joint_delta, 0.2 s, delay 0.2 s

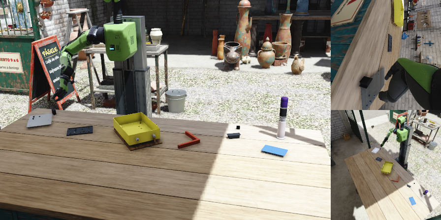R joints -37 62 131 -36 -9, 398 -331 863, 59 -49 -64, 59 80 -8, 23, tips 15 20 124, 15 73 126, 6 43 74, -10 40 66. Torso joints 687. Base. Camera 2185 1025 1590, -88 -29 -37, -30 95 -3

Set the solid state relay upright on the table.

R510396432598398499t500500500i500500500m500500500r500500500 T505
